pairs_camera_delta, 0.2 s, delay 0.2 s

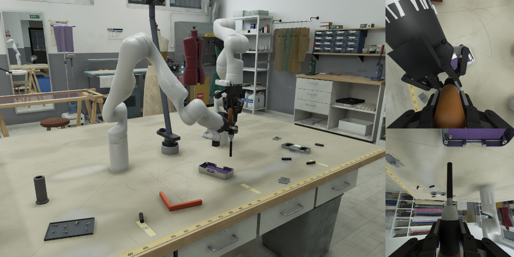R 173 6 1390, 55 22 81, -79 -16 59, 30. L 175 -55 1377, -3 97 24, -46 -23 86, 36. Camera 599, 0 -96 -27

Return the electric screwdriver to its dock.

R: position x=+0 y=+0 z=+0 rotation rx=+0.0 ry=-0.1 rz=+0.0 grip=-15 | L: position x=-1 y=+0 z=+1 rotation rx=-0.1 ry=+0.0 rz=-0.1 grip=+22
